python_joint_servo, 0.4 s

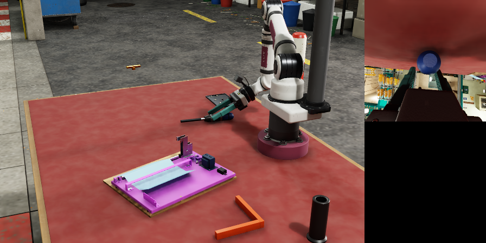R joints 108 58 123 60 73 -22, 122 -309 788, 88 -11 -47, 12 99 -1, 42. Camera 795 1218 1456, -31 -87 -38, -94 34 -2
arm.servo_j([1.878, 1.013, 2.148, 1.041, 1.276, -0.379])
arm.gripper.move(0.042)

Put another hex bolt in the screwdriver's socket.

arm.servo_j([1.876, 0.858, 2.214, 1.040, 1.246, -0.223])
